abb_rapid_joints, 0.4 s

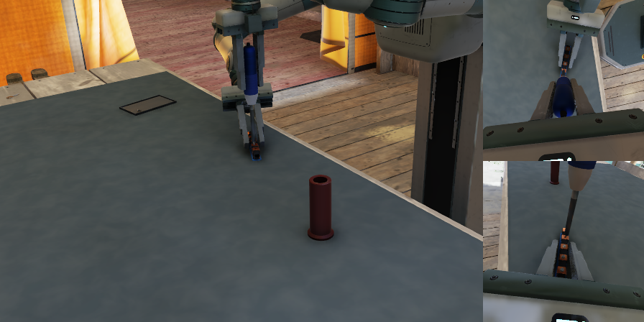R joints 63 43 -84 113 -122 29 11, 609 -1 22, 35 77 -53, 91 -42 0, 26. L joints 96 17 -84 89 -84 98 -25, 624 24 182, 0 -1 -100, -99 12 0, 33. Torso joints 587. Base. Camera 1254 1118 573, -43 -80 -42, -86 50 -6
T_ROB_R: MoveAbsJ [63.2,42.5,-83.6,113.4,-121.9,29.1,10.6], vmax, fine, tool0;
T_ROB_R: g_MoveTo 25.6;
T_ROB_L: MoveAbsJ [96.2,17.0,-83.6,88.6,-84.3,97.9,-24.6], vmax, fine, tool0;
T_ROB_L: g_MoveTo 32.7;
Set_torso [587.1];
Set_base [0.0,0.0,0.0];

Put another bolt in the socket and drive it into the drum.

T_ROB_L: MoveAbsJ [96.1,17.0,-83.6,88.9,-84.4,97.8,-24.3], vmax, fine, tool0;
T_ROB_L: g_MoveTo 22.8;
Set_base [0.0,-0.1,0.0];
